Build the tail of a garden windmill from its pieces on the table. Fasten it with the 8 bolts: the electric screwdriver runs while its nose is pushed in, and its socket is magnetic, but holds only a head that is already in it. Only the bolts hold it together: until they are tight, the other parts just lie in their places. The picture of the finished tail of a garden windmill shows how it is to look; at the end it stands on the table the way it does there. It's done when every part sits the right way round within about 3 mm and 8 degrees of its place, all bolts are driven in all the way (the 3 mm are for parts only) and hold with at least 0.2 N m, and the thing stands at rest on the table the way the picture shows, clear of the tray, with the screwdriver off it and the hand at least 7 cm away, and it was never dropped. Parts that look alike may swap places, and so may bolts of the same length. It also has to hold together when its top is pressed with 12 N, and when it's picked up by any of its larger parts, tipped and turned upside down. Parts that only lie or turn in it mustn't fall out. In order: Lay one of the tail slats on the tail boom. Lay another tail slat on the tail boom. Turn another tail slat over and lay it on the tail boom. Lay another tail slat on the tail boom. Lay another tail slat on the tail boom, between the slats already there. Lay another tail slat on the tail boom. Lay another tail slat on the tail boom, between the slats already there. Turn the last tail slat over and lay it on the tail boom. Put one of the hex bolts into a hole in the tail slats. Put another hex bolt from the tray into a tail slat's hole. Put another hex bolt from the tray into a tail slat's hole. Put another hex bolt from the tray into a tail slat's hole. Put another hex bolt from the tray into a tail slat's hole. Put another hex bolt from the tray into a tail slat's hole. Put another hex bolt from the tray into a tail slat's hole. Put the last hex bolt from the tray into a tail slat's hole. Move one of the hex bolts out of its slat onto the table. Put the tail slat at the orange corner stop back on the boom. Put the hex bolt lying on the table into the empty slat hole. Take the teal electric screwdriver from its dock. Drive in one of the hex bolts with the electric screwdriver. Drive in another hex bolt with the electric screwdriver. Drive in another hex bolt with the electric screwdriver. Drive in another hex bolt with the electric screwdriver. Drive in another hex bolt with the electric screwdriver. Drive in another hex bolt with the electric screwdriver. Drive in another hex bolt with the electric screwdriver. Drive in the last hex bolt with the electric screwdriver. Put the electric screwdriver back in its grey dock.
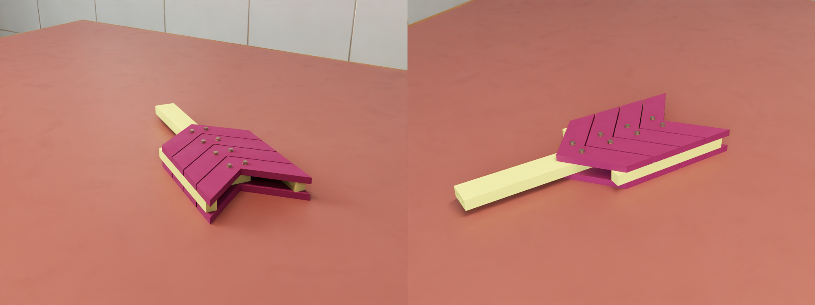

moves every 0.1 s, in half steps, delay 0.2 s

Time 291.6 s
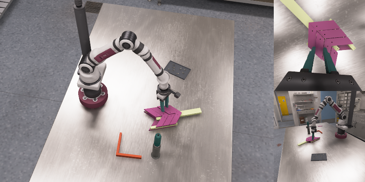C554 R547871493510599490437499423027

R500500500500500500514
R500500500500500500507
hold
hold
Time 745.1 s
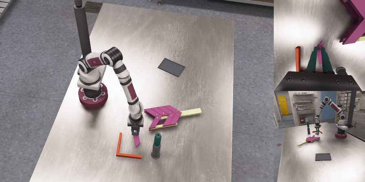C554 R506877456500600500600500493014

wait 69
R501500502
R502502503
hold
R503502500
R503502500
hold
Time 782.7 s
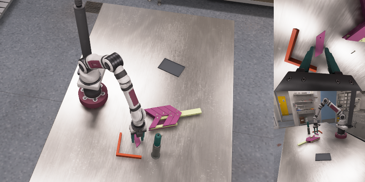C554 R509878446500600500597500524039

hold
hold
R500500500500500500495
hold
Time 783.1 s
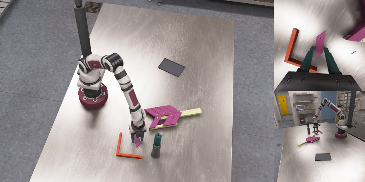C554 R508878446500600500597500524034

R500500500500500500495
hold
hold
R500500500500500500495
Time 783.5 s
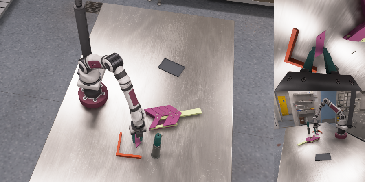C554 R508878446500600500597500524027

hold
R500500500500500500504
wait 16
R503492500
R507480502500504500500
R513464507500510500500
R521448517500516500500
R532438528500524500500
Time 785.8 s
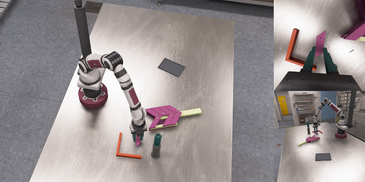C554 R509875447500600500598500521027

R544434536502530499500
R557440542502534499500
R563454547502538499500
R567474552502542499500
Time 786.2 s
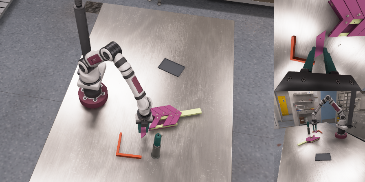C554 R517861453501600499600499503027

R568494553502544499500
R563516550502542499500
R555536543500538497500
R545546533500530497500
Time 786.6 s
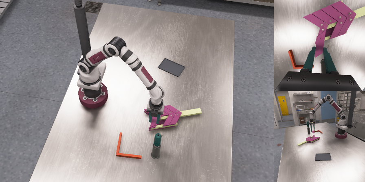C554 R531857463500600498596500471027

R533546525502522496500
R521538514502514496500
R509524505
R503512500500502500500
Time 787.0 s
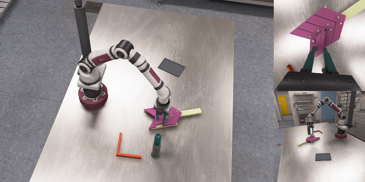C554 R540866470501600499588499453027

hold
hold
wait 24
R499504498
R499510496
